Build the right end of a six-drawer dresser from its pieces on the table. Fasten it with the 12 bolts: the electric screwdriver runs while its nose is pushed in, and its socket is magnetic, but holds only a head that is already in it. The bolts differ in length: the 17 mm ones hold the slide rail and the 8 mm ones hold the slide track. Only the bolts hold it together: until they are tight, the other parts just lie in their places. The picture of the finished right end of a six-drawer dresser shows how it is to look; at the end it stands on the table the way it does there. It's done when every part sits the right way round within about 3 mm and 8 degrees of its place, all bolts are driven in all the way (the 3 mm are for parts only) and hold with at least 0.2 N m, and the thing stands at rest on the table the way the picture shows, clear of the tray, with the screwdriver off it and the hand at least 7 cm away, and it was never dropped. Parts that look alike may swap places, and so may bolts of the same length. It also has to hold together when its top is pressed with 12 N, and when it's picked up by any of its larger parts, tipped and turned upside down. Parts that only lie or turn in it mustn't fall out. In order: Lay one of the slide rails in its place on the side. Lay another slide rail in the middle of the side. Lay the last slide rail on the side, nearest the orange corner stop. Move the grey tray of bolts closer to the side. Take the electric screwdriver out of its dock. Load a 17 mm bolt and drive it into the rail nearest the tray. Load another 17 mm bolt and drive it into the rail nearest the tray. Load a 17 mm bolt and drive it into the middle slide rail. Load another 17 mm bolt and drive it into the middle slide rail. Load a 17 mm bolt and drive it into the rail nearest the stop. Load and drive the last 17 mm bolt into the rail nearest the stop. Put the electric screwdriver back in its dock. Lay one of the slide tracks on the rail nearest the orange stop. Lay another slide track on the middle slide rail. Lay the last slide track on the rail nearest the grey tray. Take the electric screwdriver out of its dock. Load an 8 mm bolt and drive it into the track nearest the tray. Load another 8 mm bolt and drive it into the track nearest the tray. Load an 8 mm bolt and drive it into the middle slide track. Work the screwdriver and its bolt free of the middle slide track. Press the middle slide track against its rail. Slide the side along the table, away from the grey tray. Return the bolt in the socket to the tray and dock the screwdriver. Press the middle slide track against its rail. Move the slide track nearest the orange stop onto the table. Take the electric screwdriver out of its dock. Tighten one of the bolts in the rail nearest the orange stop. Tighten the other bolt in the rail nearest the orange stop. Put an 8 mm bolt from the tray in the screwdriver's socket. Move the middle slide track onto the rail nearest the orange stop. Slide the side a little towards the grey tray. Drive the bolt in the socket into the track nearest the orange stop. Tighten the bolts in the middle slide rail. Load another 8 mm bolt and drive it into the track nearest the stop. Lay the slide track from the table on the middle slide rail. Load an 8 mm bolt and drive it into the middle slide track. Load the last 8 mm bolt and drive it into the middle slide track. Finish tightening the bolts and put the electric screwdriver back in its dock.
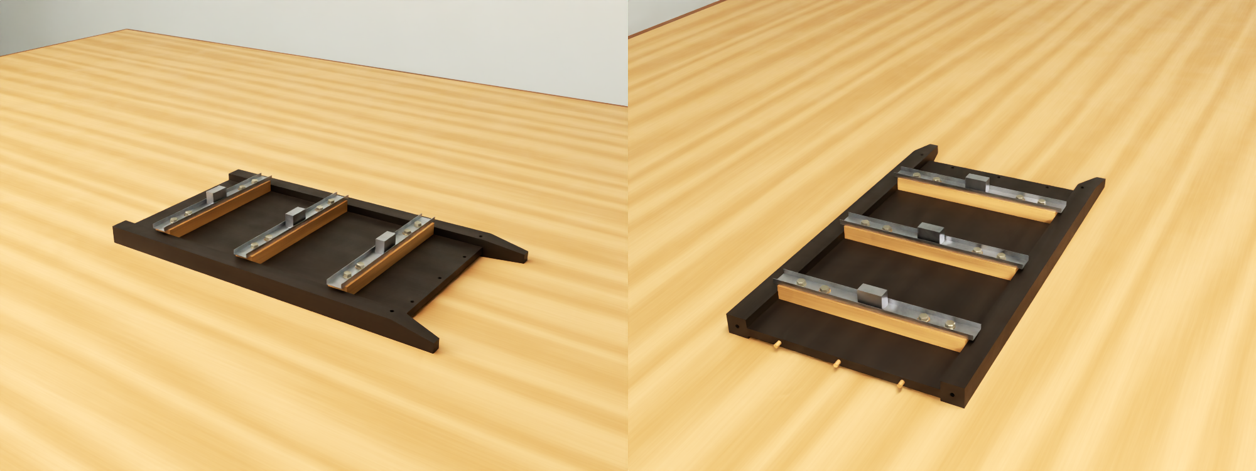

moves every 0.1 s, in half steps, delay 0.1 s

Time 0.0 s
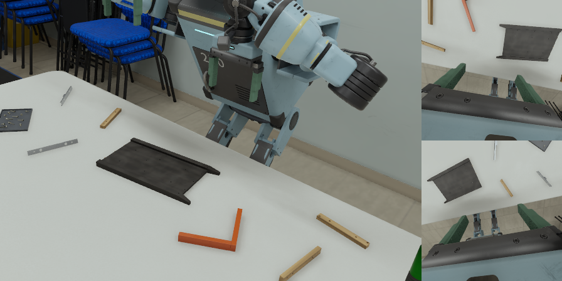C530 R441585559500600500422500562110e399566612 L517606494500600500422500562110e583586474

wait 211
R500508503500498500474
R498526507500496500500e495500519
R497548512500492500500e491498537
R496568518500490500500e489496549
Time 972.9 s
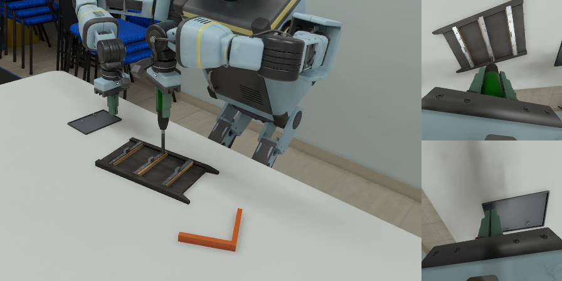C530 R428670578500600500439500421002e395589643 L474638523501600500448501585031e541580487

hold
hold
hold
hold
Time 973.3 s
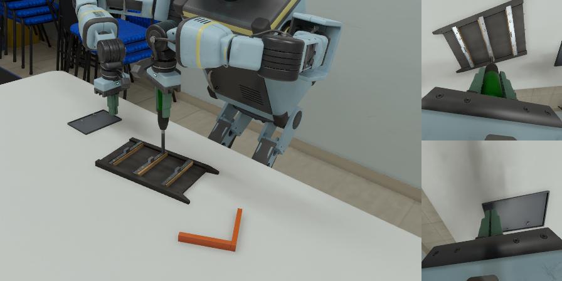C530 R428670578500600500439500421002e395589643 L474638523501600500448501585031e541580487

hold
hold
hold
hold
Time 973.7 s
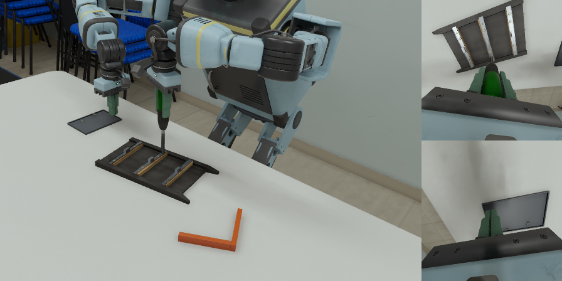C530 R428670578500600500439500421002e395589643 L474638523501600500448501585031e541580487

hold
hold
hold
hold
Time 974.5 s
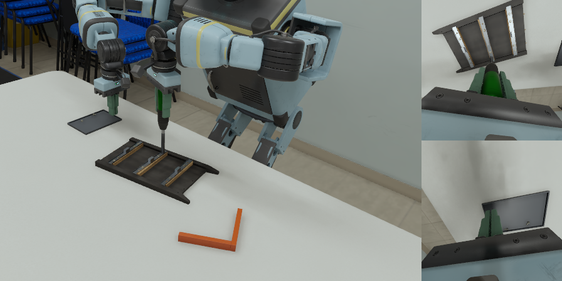C530 R428670578500600500439500421002e395589643 L474638523501600500448501585031e541580487

hold
hold
hold
hold
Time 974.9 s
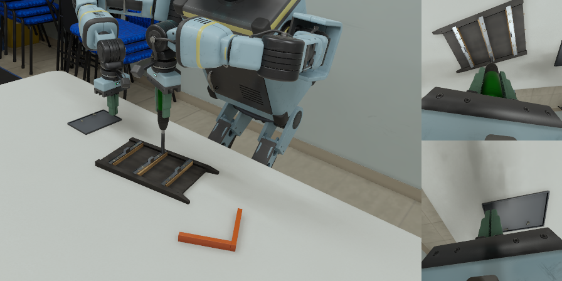C530 R428670578500600500439500421002e395589643 L474638523501600500448501585031e541580487

hold
hold
hold
hold
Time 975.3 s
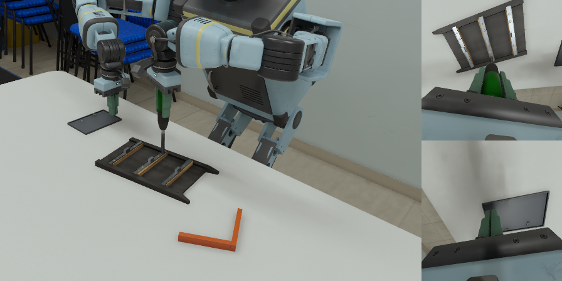C530 R428670578500600500439500421002e395589643 L474638523501600500448501585031e541580487

hold
hold
hold
hold
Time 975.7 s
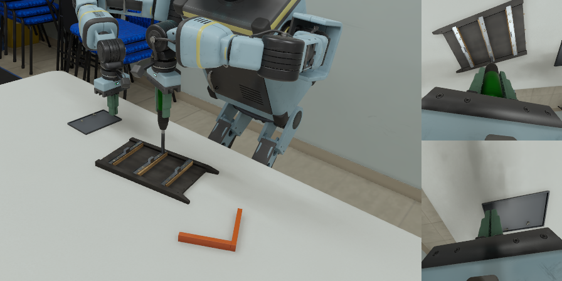C530 R428670578500600500439500421002e395589643 L474638523501600500448501585031e541580487

hold
hold
hold
hold
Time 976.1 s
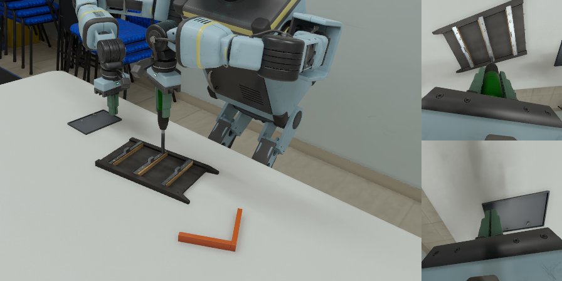C530 R428670578500600500439500421002e395589643 L474638523501600500448501585031e541580487

hold
hold
hold
hold
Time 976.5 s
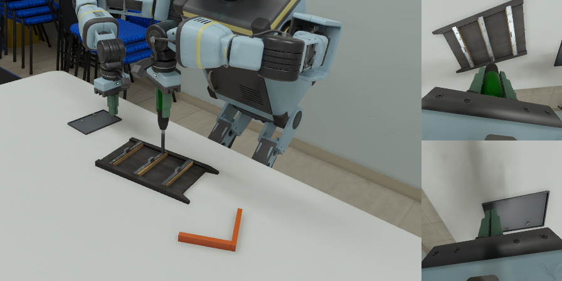C530 R428670578500600500439500421002e395589643 L474638523501600500448500585031e541580487

hold
hold
hold
hold
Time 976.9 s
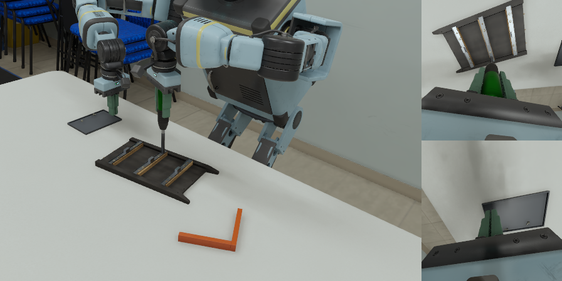C530 R428670578500600500439500421002e395589643 L474638523501600500448501585031e541580487

hold
hold
hold
hold
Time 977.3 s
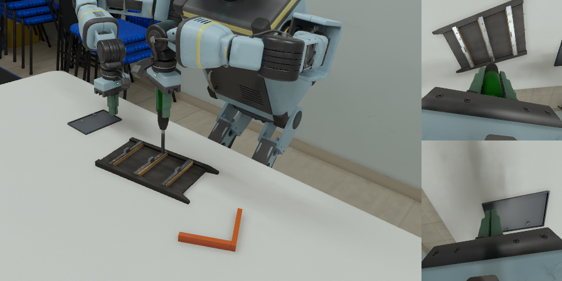C530 R428670578500600500439500421002e395589643 L474638523501600500448501585031e541580487

hold
hold
hold
hold
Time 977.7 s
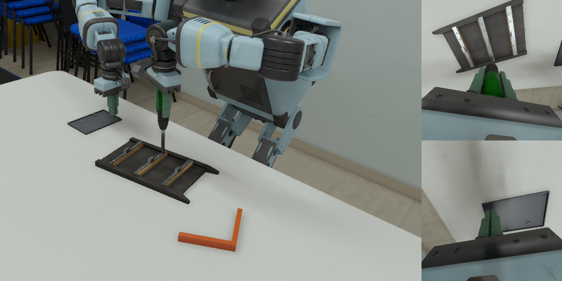C530 R428670578500600500439500421002e395589643 L474638523501600500448501585031e541580487

hold
hold
hold
hold
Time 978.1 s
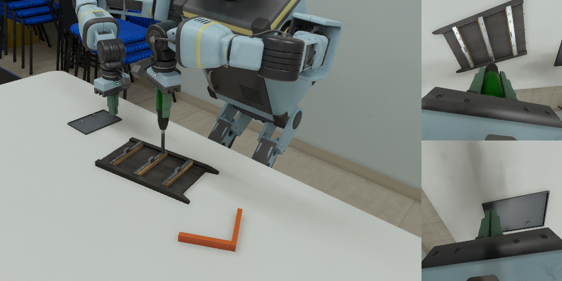C530 R428670578500600500439500421002e395589643 L474638523501600500448501585031e541580487

hold
hold
hold
hold
